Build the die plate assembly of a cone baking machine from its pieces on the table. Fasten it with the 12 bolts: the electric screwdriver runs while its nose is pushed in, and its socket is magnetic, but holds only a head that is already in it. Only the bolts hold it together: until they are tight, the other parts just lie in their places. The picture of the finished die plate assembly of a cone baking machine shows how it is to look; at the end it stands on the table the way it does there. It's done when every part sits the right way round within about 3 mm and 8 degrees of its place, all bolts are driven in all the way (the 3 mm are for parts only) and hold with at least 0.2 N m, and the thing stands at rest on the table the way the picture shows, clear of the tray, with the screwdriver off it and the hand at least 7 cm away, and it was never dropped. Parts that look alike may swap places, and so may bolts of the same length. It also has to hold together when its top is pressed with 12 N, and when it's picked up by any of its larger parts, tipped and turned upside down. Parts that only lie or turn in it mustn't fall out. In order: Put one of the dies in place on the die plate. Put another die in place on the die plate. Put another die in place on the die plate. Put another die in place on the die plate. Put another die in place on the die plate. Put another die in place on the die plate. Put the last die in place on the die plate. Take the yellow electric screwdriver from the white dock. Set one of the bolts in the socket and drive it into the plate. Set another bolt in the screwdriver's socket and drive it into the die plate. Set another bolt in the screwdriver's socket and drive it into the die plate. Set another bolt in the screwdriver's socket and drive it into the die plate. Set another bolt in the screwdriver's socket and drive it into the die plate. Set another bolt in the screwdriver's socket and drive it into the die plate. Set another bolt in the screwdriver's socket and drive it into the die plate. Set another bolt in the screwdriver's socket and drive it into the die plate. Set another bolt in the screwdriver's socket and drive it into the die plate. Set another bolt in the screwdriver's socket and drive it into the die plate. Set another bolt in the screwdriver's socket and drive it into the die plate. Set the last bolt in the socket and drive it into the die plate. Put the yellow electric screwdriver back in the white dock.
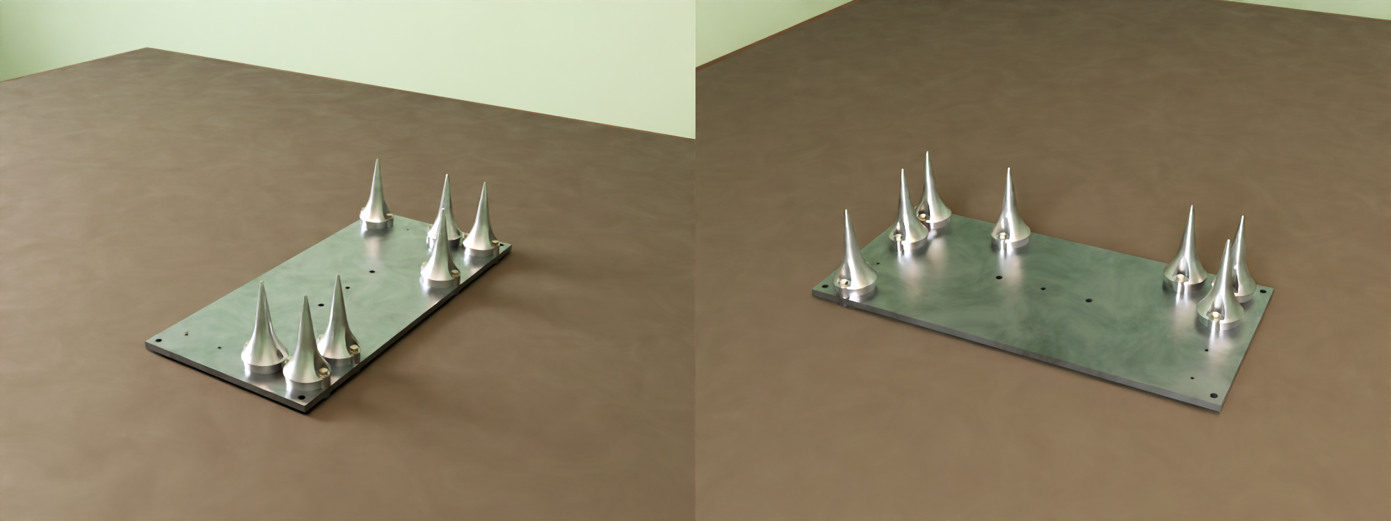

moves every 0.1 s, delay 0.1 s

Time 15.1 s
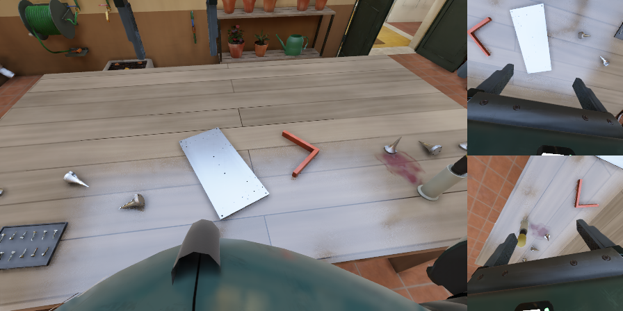C548 R597546314488599507419486557110e625513243 L473540341499600502401499487110e418513298

R491536506498514505500e509536509
R484534508498511504500e506534513
R477532509498509504500e504532517
R472529510498508503500e502529521
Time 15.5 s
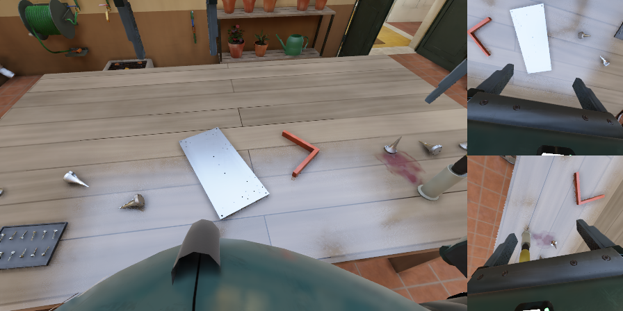C548 R593561316482598508434482572110e629527246 L473539341499600502401499487110e418513298

R468524511500507502500
R465521510500506501500e497520526
R464517510501504500500e495515528
R463514509501503499500e493509529 Le499499500
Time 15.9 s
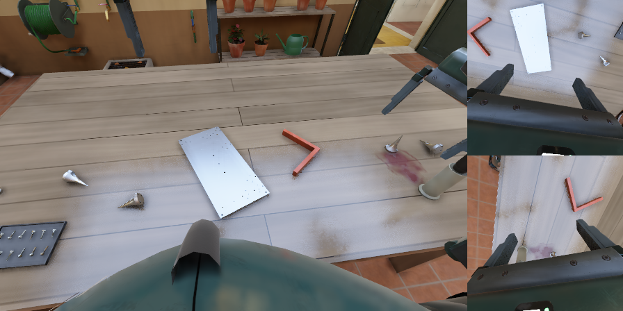C548 R578573320479597509443481580110e629540259 L473539341499600502401499487110e418512298

R464511508502502498500
R462506508503502497500e490500532
R461503508504502495500e488492534 Le501499500
R468504504504502495500
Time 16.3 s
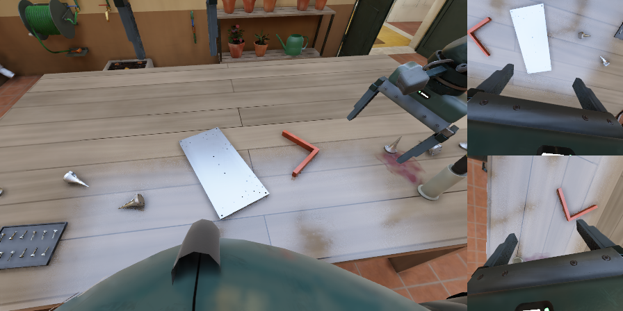C548 R566577323482598512445480581110e626543268 L473540341499600502401499487110e418513298

R476502503505502496500e490492521
R479501502505501496500e491487518 Le500499500
R482502501504500496500
R486501501503501496500e492491514
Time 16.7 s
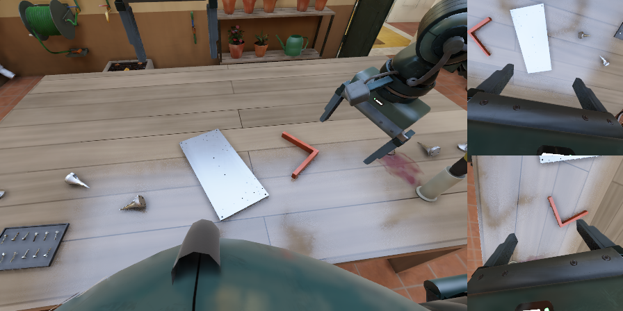C548 R555579325489598518445479581110e622539278 L473541341499600502401500487110e418513299

R489499501503501497500
R492500500504501497500e495490507
R494501500
R496499501502500499500
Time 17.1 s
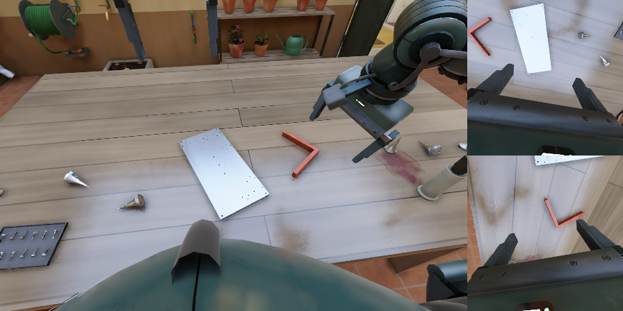C548 R550578326495597523445478581110e619534283 L473540341499600502401499487110e418513298

R498499500
hold
hold
hold
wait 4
